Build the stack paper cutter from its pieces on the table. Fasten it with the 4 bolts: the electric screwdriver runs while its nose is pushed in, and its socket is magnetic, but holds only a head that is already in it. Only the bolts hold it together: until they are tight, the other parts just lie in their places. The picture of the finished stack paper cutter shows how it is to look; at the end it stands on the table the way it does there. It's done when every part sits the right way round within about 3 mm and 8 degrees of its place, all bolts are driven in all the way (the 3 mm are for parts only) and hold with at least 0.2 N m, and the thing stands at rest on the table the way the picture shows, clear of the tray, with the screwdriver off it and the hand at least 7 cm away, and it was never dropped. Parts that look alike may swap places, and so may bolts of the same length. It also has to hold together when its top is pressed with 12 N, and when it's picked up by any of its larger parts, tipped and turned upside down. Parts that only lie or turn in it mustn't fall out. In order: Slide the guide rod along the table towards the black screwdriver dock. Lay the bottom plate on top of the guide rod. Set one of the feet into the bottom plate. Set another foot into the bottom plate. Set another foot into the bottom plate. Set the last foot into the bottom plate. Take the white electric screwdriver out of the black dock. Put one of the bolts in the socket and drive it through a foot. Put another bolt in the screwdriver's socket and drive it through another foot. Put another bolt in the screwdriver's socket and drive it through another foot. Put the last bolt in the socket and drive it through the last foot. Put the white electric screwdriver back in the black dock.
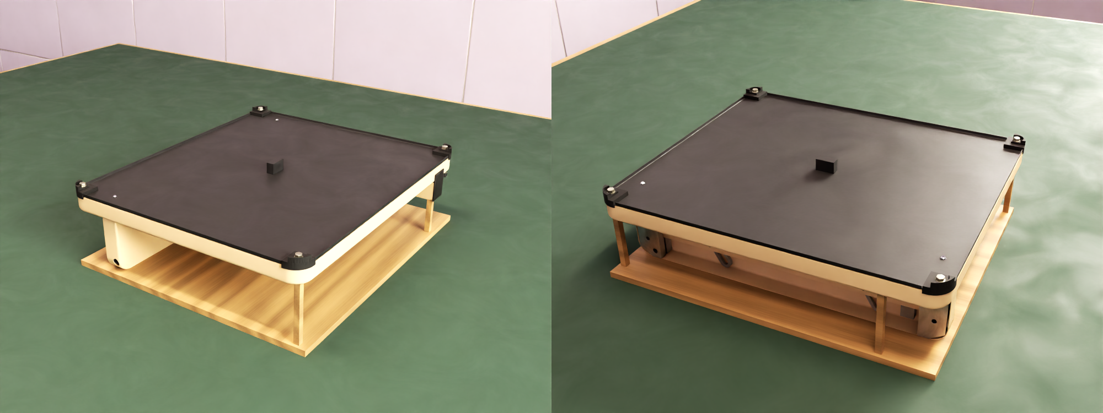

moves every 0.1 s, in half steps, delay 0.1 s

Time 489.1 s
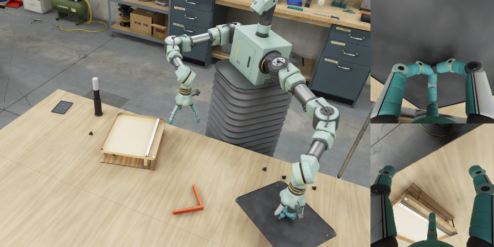C538 R519760597500600500519500402142t500418647i572541646m429541647e501693666 L619761451500600500412500452003t500516632i504497633m494497633e655685511

hold
hold
hold
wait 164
B504495505
B511486515
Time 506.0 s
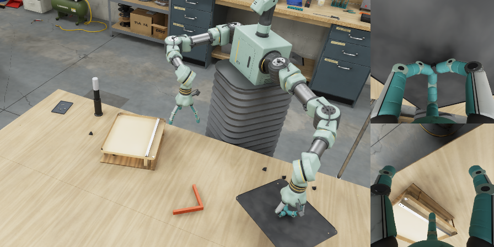C538 R519760597500600500519500402142t500418647i572541646m429541647e501693666 L619759451500600500412500452003t500516632i504497633m494497633e655685511

B521474528
L493488508 B530464539
B537456547
B541453551
B540453550
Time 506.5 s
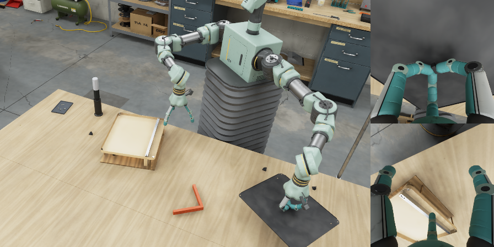C538 R507760596500600500530500405142t500418647i572541646m429541647e478693661 L625759462500600500419500441003t500516632i504497633m494497633e652685528

B537457546
B530464539
B522475529
B511486516
hold
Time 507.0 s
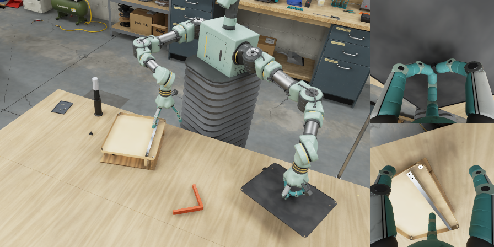C538 R494760591500600500543500410142t500418647i572541646m429541647e460693652 L629759475500600500428500431003t500516632i504497633m494497633e648685543

hold
hold
hold
hold
hold
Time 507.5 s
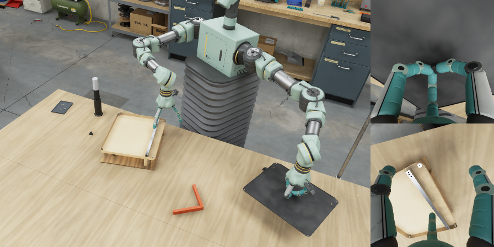C538 R495760591500600500544500410142t500418647i572541646m429541647e459693652 L630759476500600500428500430003t500516632i504497633m494497633e648685543

hold
hold
hold
hold
hold
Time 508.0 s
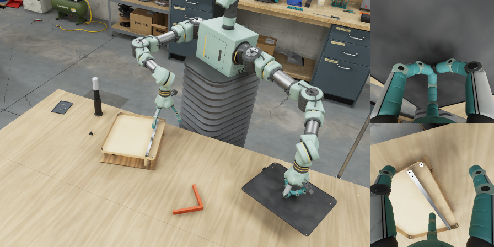C538 R494760591500600500544500410142t500418647i572541646m429541647e459693652 L630759476500600500428500431003t500516632i504497633m494497633e648685543

hold
hold
hold
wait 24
R497496508 L496494506
R491494519 L486494513500502500500
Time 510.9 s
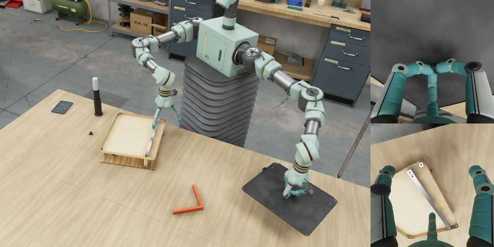C538 R494760591500600500544500410142t500418647i572541646m429541647e459693652 L630759476500600500428500431003t500516632i504497633m494497633e648685543

R483492534 L474494521500504500500
R472492548 L460494527500506500500
R462490561 L448494535500508500500
R455488574 L434494544500510500500
R450484583 L422494551500512500500
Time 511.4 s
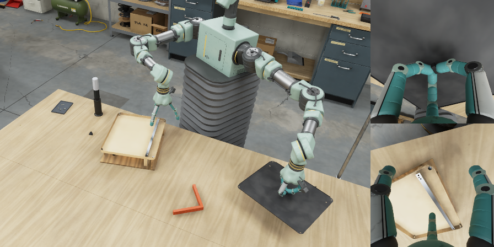C538 R490759598500600500544500410142t500418647i572541646m429541647e454692661 L623759479500600500426501433003t500516632i504497633m494497633e650684544

R448482592 L408492558500514500500
R446482598 L396492561500516500500
R443484606 L386494568500516500500
R441486606 L382496570501518502500
R441486606 L382496570501516502500
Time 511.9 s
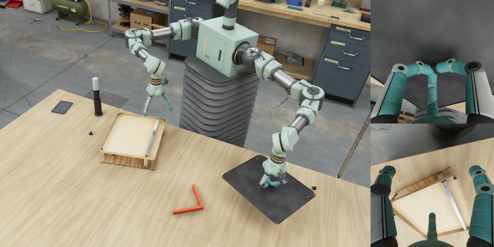C538 R479756615500600499544499410142t500418647i572541646m429541647e445690679 L605759490501600500420501440003t500516632i504497633m494497633e648685543

R442486604 L383494567501518502500
R441486602 L383494567500518500500
R441484602 L385494566500518500500
R441482602 L388494567500516500500
R442480604 L390492568500516500500
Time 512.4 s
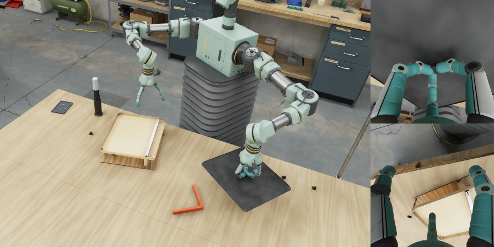C538 R468754634500600499544499410142t500418647i572541646m429541647e441687701 L583760502501600501413502450003t500516632i504497633m494497633e640688539

R444482603 L393492569501516502500
R444484603e509478610 L395492568501518502500e428518472
R444486603 L392494567500518500500
R445486600 L391494565500518500500
R446484593 L390494566500518500500
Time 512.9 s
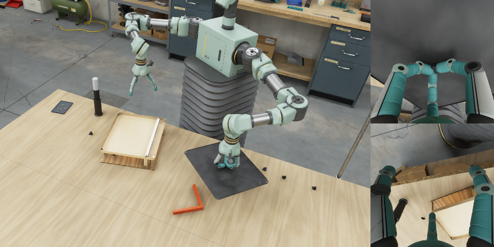C538 R457751652500600500544500410142t500418647i572541646m429541647e443684724 L563760514502600501409502460003t500516632i504497633m494497633e627692534

R448486588 L389494569500518500500
R453486579 L390494573500518500500
R460488571 L391494574500516500500
R470488558 L390496573501516502500
R479490545 L389498571501516502500
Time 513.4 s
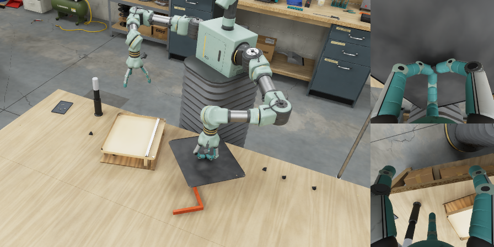C538 R447749668500600500544500410142t500418647i572541646m429541647e447682739 L542759526502600501405502470003t500516632i504497633m494497633e609696530

L390498566501518502500
L389498565500518500500
L388496563500518500500
L389494565500518500500
L391494564500516500500
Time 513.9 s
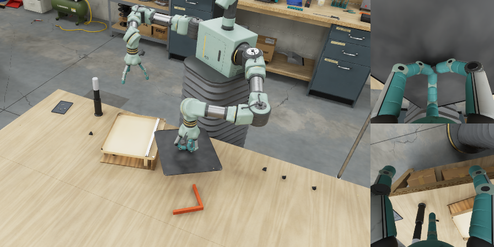C538 R445748672500600500544500410142t500418647i572541646m429541647e449682742 L520760538503600501402503481003t500516632i504497633m494497633e587698531

L391496565501516502500
L391498565501516502500
L391498565501518502500
L392498567500518500500
L392496567500518500500
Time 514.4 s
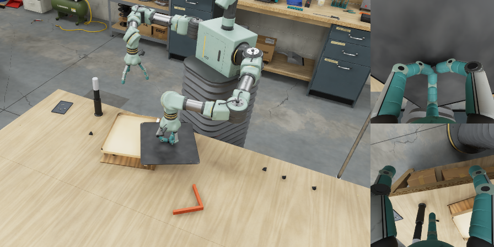C538 R445748672500600500544500410142t500418647i572541646m429541647e449682742 L499761550503600501400503492003t500516632i504497633m494497633e565699537

L394494566498518501500
L393492565499518503500
L395494564501516502500
R503498501 L399496562501516502500
L405496557501514502500e402502585
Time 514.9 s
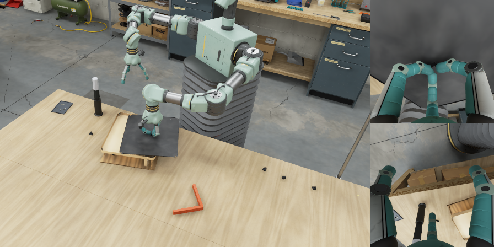C538 R445748672500600500544500410142t500418647i572541646m429541647e449682742 L479761562504600501400503504003t500516632i504497633m494497633e544697549

L416498547501514502500
L432506538501512502500
L449518528501510502500
L467524520501508502500
L482522513
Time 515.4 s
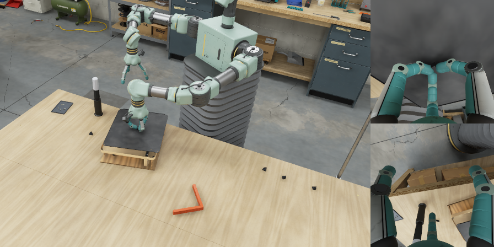C538 R445748672500600500544500410142t500418647i572541646m429541647e449681742 L464763570504600501401503512003t500516632i504497633m494497633e531699562

L493512508
hold
hold
hold
hold
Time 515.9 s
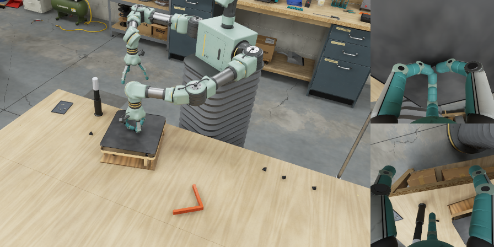C538 R445748672500600500544500410142t500418647i572541646m429541647e449681742 L461766572503600501401503514003t500516632i504497633m494497633e530700563

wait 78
L504498500500500500500
L504504500502500499500
L504508500504500498500
L504512498505500497500
L504508498
hold
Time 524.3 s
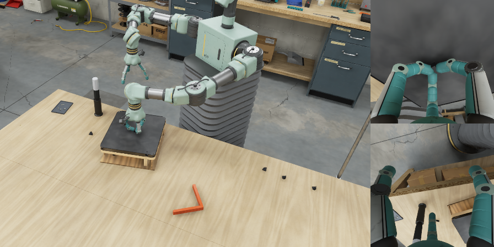C538 R445748672500600500544500410142t500418647i572541646m429541647e449681742 L462768572505600503401504513003t500516632i504497633m494497633e529701564

hold
hold
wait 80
L504498500
L504502500502500499500
L504504500
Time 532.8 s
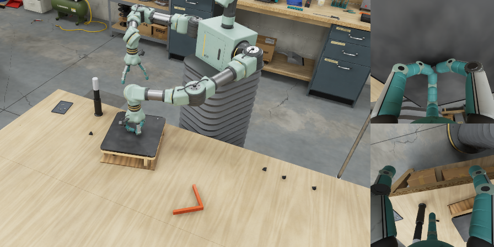C538 R445748672500600500544500410142t500418647i572541646m429541647e449681742 L462769571505600504401504514003t500516632i504497633m494497633e529701565

L503506501503502501500
hold
L504500500
hold
hold
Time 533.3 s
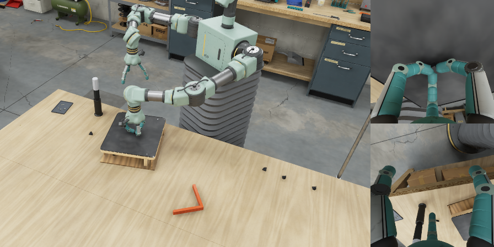C538 R445748672500600500544500410142t500418647i572541646m429541647e449681742 L462770571505600505401504514003t500516632i504497633m494497632e529702565

hold
hold
hold
hold
hold
hold
hold
hold
hold
Lt500486491i483511483m517510484
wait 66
L503500501t500489492i485510486m514508487
Lt500496498i494504496m506504496
Lt500501500i501500500m499500500
Lt500502500i502499500m498499500
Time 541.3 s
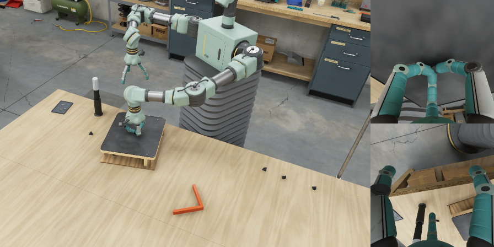C538 R445748672500600500544500410142t500418647i572541646m429541647e449681742 L462770571505600505401504514000t500515632i503497632m495497632e529702565

Lt500504500i502498500m498498500
Lt500505500i503498499m497498499
Lt500513501i514492500m488493500
Lt500515502i515492500m487493500
Lt500515503m489494501
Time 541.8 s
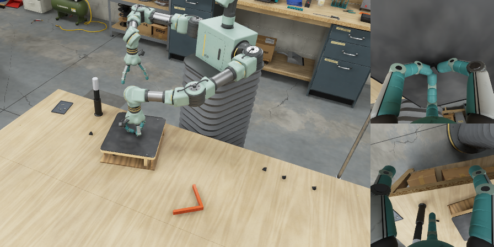C538 R445748672500600500544500410142t500418647i572541646m429541647e449681742 L462770572505600505401504515017t500523631i511493632m488493631e529702565

Lt500511503
Li503499500
hold
Lt500503501
Lt500501501
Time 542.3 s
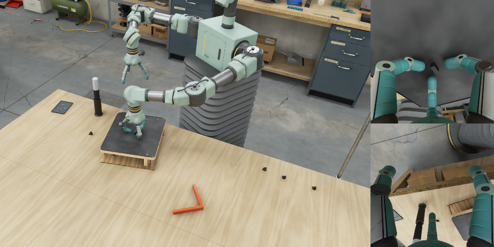C538 R445748672500600500544500410142t500418647i572541646m429541647e449681742 L462770572504600505401504514038t500534632i520488632m480488632e529702565

Lt500500501
Lt500499501
Lt500498501
Lt500498501
Lt500497501
hold
Lt500498501
hold
Lt500499501
Lt500499501
L506500499
L506490499t500499501
L506476499
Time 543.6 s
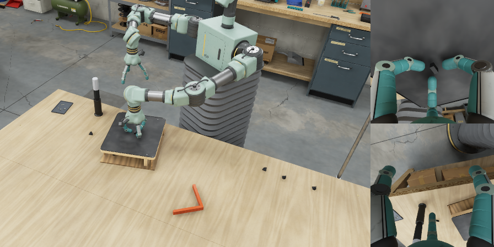C538 R445748672500600500544500410142t500418647i572541646m429541647e449681742 L461770572504600505401504515034t500529633i520488632m480488632e529702565

L504458500
L503444501t500499500
L503442501t500497499
L504450500t500496499
L502464499
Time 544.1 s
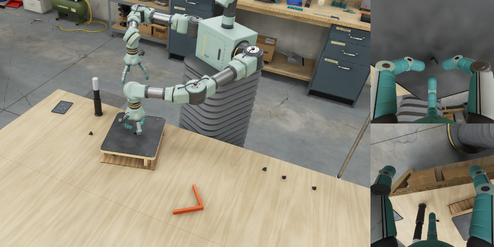C538 R445748672500600500544500410142t500418647i572541646m429541647e449681742 L462763572505600505401504514033t500526633i521488632m480488632e529697563

hold
hold
hold
L504496500
hold
hold
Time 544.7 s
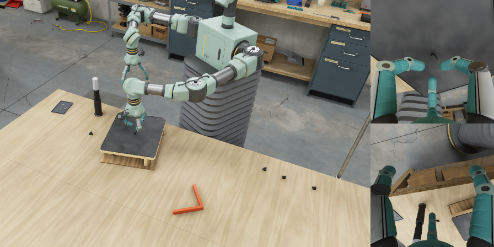C538 R445748672500600500544500410142t500418647i572541646m429541647e449681742 L461759571505600505401504514031t500524633i521488632m480488632e529696563

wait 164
L506492499
L511478499500504500500
L527468496500510500500
L557470489501524502500
L591480482501534502500
